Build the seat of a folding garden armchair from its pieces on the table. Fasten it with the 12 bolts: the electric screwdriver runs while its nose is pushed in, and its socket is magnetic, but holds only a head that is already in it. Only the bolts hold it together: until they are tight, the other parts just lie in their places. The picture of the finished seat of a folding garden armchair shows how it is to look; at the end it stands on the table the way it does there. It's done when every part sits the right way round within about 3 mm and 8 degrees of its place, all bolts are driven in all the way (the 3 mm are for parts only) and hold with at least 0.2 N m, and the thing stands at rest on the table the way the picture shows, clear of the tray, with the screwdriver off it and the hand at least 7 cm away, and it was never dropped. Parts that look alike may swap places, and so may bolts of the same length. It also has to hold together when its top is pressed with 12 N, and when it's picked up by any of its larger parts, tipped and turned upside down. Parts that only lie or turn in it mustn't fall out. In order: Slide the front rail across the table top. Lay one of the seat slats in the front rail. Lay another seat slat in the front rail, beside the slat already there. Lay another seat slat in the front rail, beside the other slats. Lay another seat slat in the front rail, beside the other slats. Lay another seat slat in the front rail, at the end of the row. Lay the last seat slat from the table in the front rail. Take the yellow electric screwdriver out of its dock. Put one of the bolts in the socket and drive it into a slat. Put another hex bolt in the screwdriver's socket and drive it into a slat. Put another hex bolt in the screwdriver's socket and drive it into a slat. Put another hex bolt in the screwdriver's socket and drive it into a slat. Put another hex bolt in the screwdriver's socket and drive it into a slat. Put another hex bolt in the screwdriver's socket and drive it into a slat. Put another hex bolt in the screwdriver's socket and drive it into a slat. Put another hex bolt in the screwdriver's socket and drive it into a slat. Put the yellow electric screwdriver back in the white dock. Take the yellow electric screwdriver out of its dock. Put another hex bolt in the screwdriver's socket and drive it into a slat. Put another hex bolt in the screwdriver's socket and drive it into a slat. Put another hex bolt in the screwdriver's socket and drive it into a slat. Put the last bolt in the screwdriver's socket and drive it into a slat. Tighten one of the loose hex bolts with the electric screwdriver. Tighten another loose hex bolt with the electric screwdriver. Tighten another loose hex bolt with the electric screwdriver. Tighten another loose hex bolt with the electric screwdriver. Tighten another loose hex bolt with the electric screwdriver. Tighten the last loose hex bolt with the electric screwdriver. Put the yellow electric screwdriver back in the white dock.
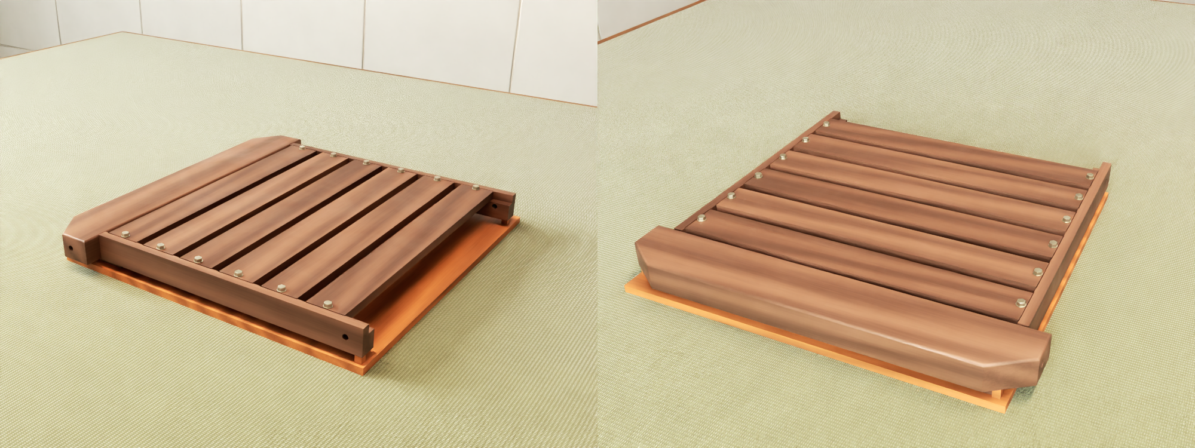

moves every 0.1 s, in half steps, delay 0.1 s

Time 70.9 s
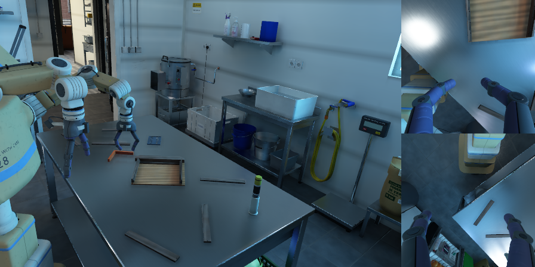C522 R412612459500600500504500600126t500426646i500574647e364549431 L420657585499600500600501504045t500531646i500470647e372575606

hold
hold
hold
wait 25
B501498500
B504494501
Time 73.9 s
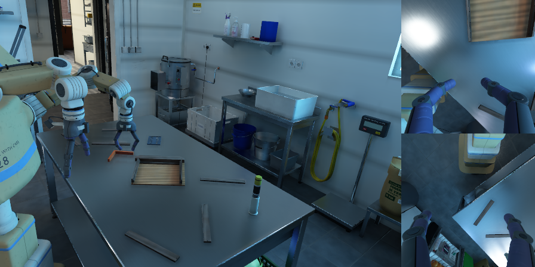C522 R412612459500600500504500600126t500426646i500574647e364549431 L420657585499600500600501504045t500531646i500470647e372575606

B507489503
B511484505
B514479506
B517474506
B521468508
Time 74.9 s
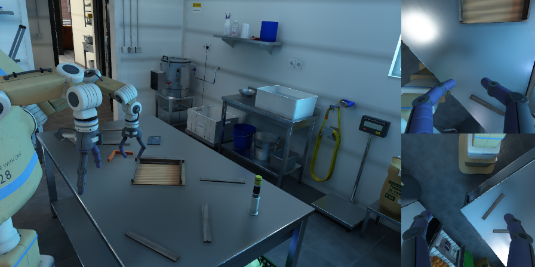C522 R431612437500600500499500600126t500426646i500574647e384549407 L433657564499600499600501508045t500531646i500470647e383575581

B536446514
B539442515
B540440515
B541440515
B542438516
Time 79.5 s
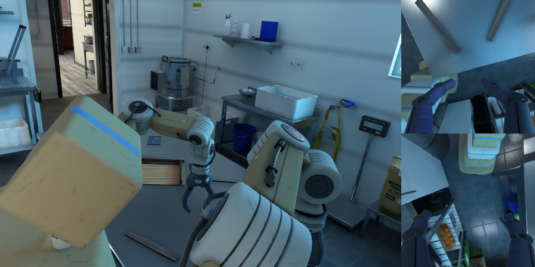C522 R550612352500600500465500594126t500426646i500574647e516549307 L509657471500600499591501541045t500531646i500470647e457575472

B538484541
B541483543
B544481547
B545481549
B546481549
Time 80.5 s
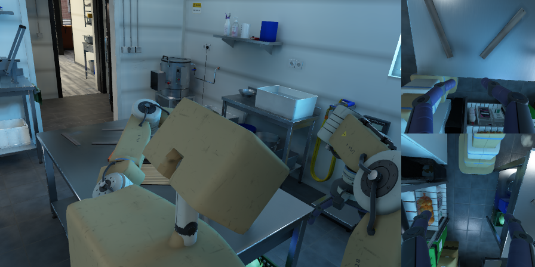C522 R592612392500600500435500576126t500426646i500574647e573549336 L512657489500600499571501571045t500531646i500470647e462575471

B549479552
B546480549
B545481548
B544482547
B542482545
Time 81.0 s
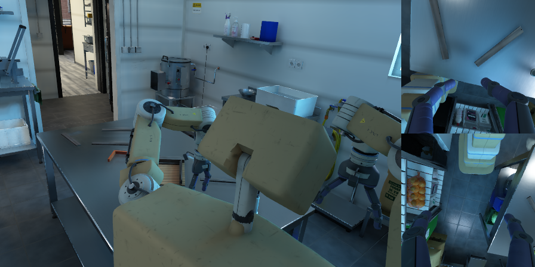C522 R608612417500600500422500563126t500426646i500574647e599549359 L511657498500600499557501582045t500531646i500470647e465575472

B541483543
B537484540
B534485537
B531487533
B528488530
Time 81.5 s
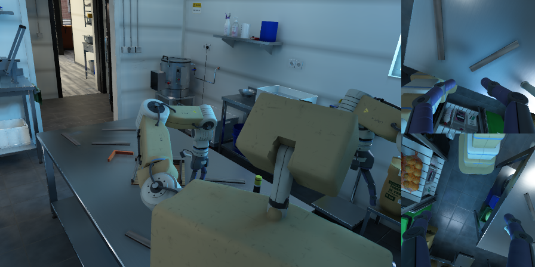C522 R616612438500600500414500551126t500426646i500574647e617549382 L509657505500600499545501589045t500531646i500470647e468575472

B524489527
B521491523
B517493518
B513494514
B509495510
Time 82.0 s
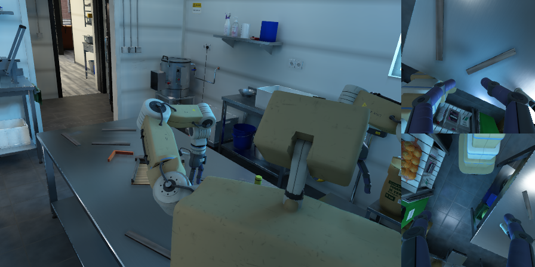C522 R620612453500600500410500543126t500426646i500574647e626549397 L507657510500600499536501593045t500531646i500470647e469575473

B506497506
hold
hold
hold
hold
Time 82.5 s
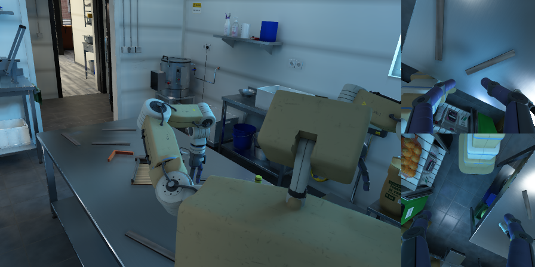C522 R620612455500600500409500541126t500426646i500574647e628549400 L506657510500600499534501594045t500531646i500470647e469575473

hold
hold
hold
hold
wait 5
B502499500
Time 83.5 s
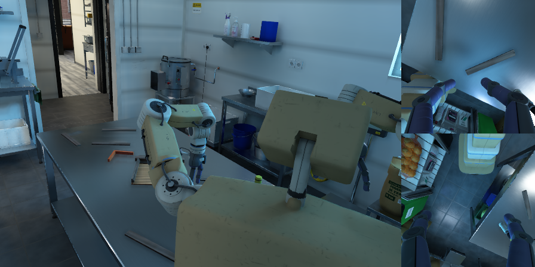C522 R620612455500600500409500541126t500426646i500574647e628549400 L507657510500600499534501594045t500531646i500470647e470575473

B505498500
B508496500
B511494500
B514492500
B517491500
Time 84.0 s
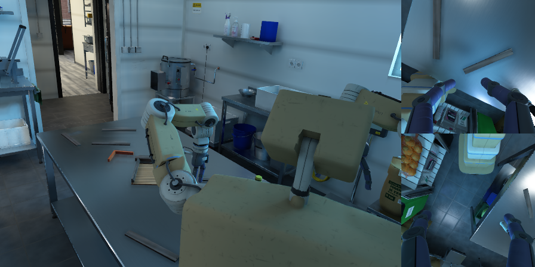C522 R624612458500600500409500541126t500426646i500574647e631549402 L510657513500600499534501594045t500531646i500470647e473575476

B520489500
B523487500
B526486500
B529485500
B531483501
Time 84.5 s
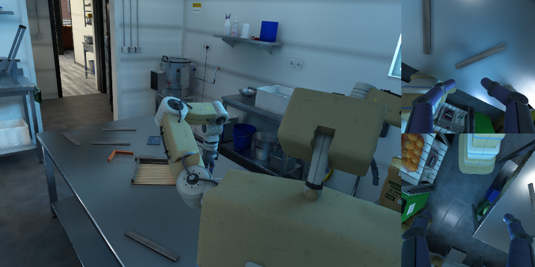C522 R634612466500600500409500541126t500426646i500574647e641549409 L521657521500600499534501594045t500531646i500470647e482575483

B534482501
B536481500
B537480500
B540478500
B542477500
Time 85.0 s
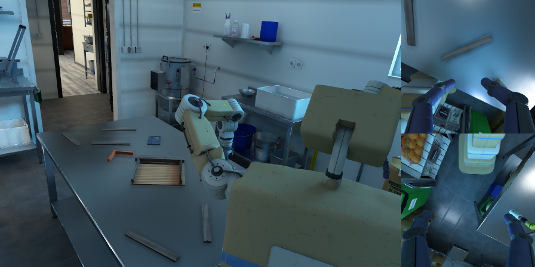C522 R651612479500600500409500541126t500426646i500574647e657549422 L537657534500600499534501594045t500531646i500470647e498575495

B544476500
B544476500
B546476501
B547475501
B547474500
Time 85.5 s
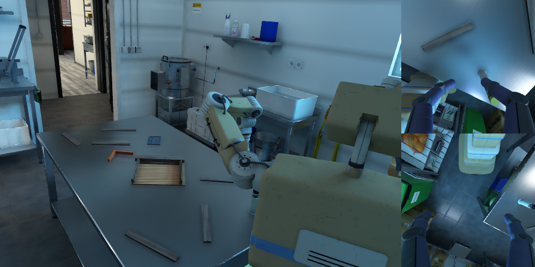C522 R672612495500600500409500541126t500426646i500574647e677549438 L558657550500600499534501594045t500531646i500470647e519575511

B548474500
B549474500
B549474500
B548474501
B548474501
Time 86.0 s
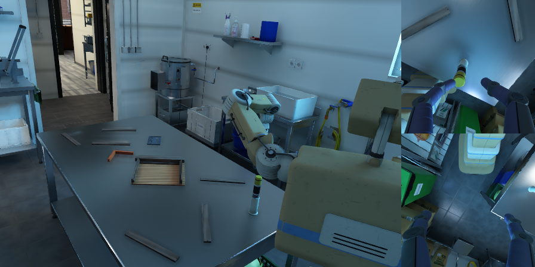C522 R695612513500600500409500541126t500426646i500574647e700549455 L581657567500600499534501594045t500531646i500470647e542575528

B548474500
B547475500
B547475500
B546475500
B544476500
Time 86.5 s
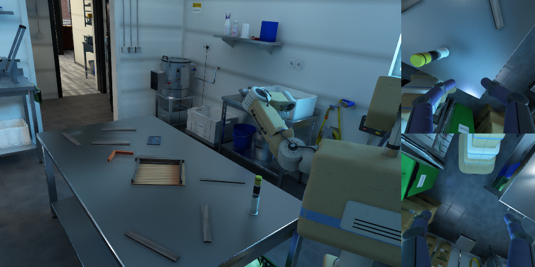C522 R717612530500600500409500541126t500426646i500574647e723549473 L603657584500600499534501594045t500531646i500470647e564575545

B542477501
B541478501
B539479500
B537480500
B535481500
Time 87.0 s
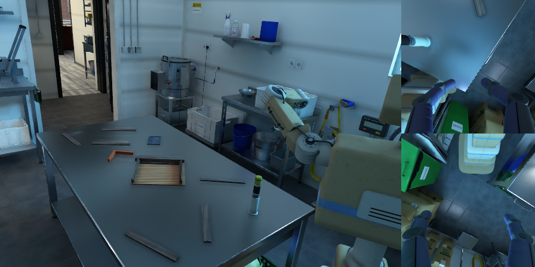C522 R737612545500600500409500541126t500426646i500574647e743549488 L622657599500600499534501594045t500531646i500470647e584575560

B532483500
B530484500
B527485500
B525486500
B522488501
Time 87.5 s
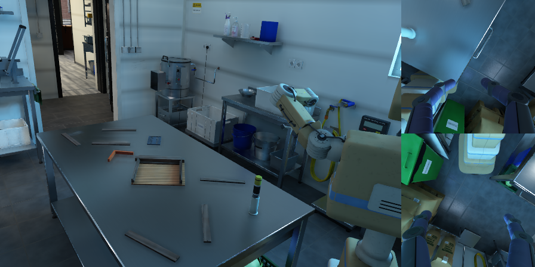C522 R751612556500600500409500541126t500426646i500574647e758549499 L637657610500600499534501594045t500531646i500470647e599575572

B519490501
B516491500
B513493500
B510495500
B507497500
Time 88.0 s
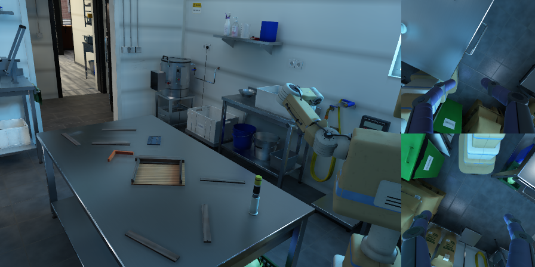C522 R758612562500600500409500541126t500426646i500574647e766549506 L644657616500600499534501594045t500531646i500470647e607575578

hold
hold
hold
hold
hold
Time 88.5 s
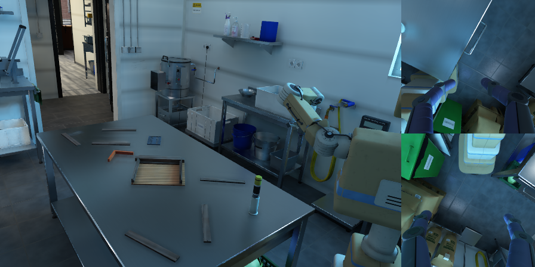C522 R760612563500600500409500541126t500426646i500574647e768549508 L645657617500600499534501594045t500531646i500470647e609575580

hold
hold
hold
hold
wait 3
B502498503
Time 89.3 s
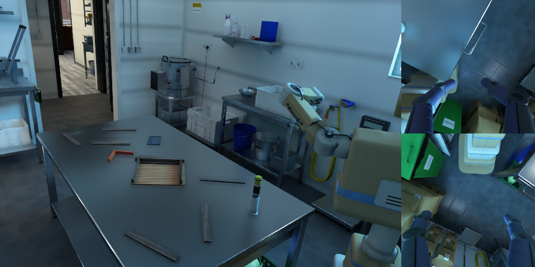C522 R760612563500600500409500541126t500426646i500574647e768549508 L645657617500600499534501594045t500531646i500470647e609575580

B506495510
B512491519
B517487527
B522482535
B527479541
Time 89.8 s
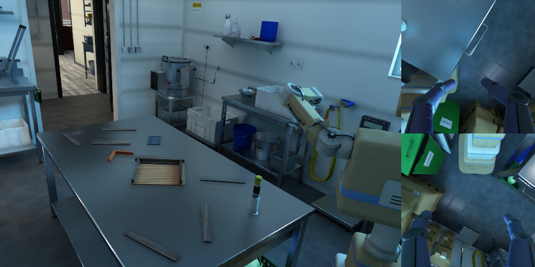C522 R761612569500600500407500536126t500426646i500574647e772549514 L644657617500600499529501596045t500531646i500470647e609575578

B531476548
B535474554
B539471560
B542469564
B545467569
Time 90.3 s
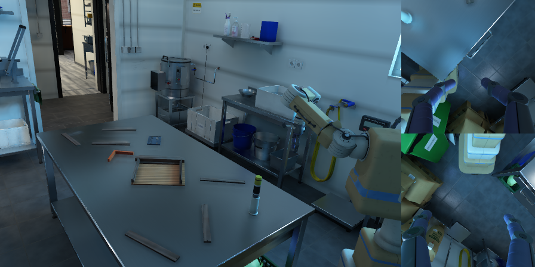C522 R762612587500600500402500521126t500426646i500574647e783549538 L639657617500600499514501599045t500531646i500470647e612575572

B547466571
B548465573
B549464576
B548465574
B549464575
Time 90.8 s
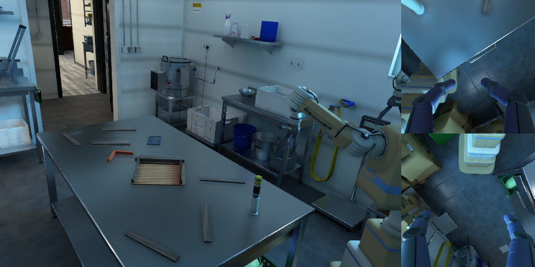C522 R759612618500600500400500495126t500426646i500574647e791549575 L632657615501600499488501599045t500531646i500470647e617575564

B547465572
B546466569
B542469564
B540470562
B536473556
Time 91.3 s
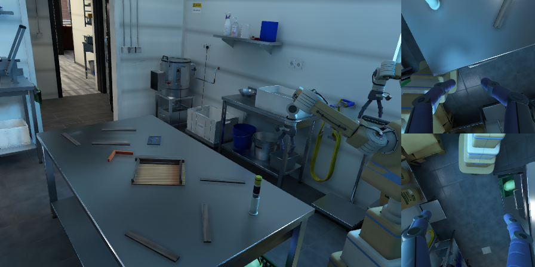C522 R746612649500600500405500468126t500426646i500574647e789549613 L625657611501600500461501592045t500531646i500470647e624575558

B532476549
B527479542
B523482535
B518486528
B513490520
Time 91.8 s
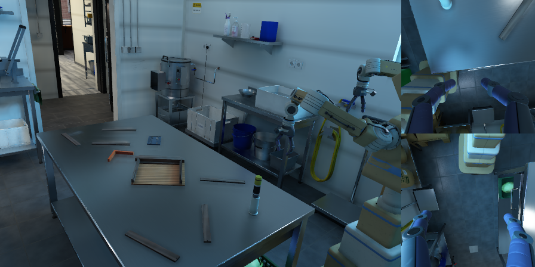C522 R734612665500600500412500452126t500426646i500574647e783549638 L622657607501600500445501584045t500531646i500470647e629575555

B507494512
hold
hold
hold
hold
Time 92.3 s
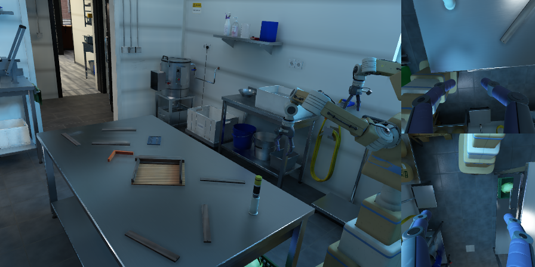C522 R731612669500600500414500448126t500426646i500574647e781549644 L621657606501600500442501581045t500531646i500470647e630575554

hold
hold
hold
hold
hold
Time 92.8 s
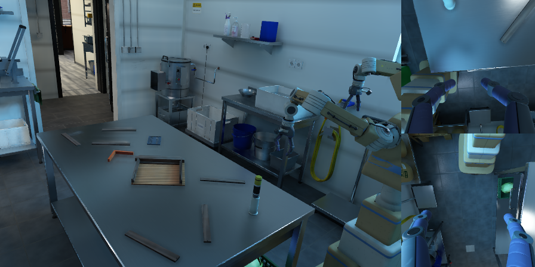C522 R731612669500600500414500448126t500426646i500574647e781549644 L621657606501600500442501582045t500531646i500470647e631575554

hold
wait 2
B502500500
B505500501
B508499502
B510499502
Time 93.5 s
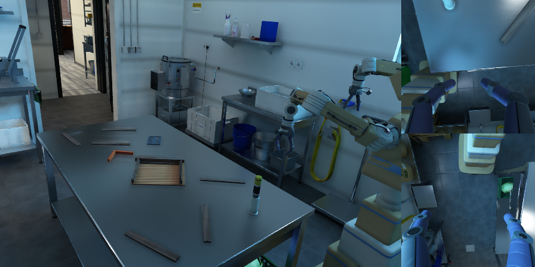C522 R730612669500600500414500448126t500426646i500574647e780549644 L620657606501600500442501581045t500531646i500470647e630575555

B512499503
B515499503
B518499504
B520499505
B523499505
